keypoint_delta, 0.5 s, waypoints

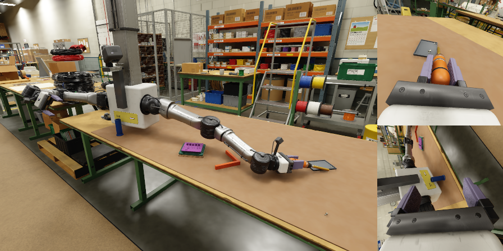R -806 303 1189, 84 50 -21, -54 82 -22, 92. L 471 480 798, 99 6 10, 10 -1 -100, 31. Base. Camera 537, -1 35 94, 100 2 0

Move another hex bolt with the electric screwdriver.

R499500501500499501501500501 L502500506496502551498500489
